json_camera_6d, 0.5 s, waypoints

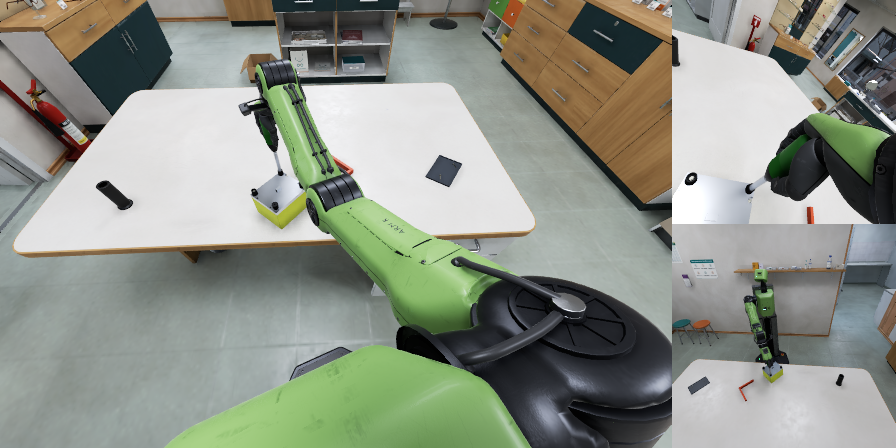R -186 -248 700, 1 56 83, -55 -69 47, 28, tips 15 24 124, 24 67 126, 6 66 125, -10 43 56. Base. Head -22 56. Camera 1435, 0 -56 -83
{"arm": {"position": [-0.186, -0.248, 0.700], "rotation": [-0.837, 0.461, -0.295, -0.547, -0.691, 0.472], "gripper": 0.028, "thumb": [0.015, 0.024, 0.124], "index": [0.024, 0.067, 0.126], "middle": [0.006, 0.066, 0.125], "ring": [-0.010, 0.043, 0.056]}, "base": [0.000, 0.000, 0.000], "head": [-0.385, 0.977]}

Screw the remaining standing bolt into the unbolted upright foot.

{"arm": {"position": [-0.186, -0.245, 0.706], "rotation": [-0.836, 0.461, -0.297, -0.548, -0.688, 0.476], "gripper": 0.013, "thumb": [0.019, 0.056, 0.113], "index": [0.021, 0.049, 0.120], "middle": [0.006, 0.052, 0.119], "ring": [-0.010, 0.042, 0.056]}, "base": [0.000, 0.000, 0.000], "head": [-0.385, 0.975]}
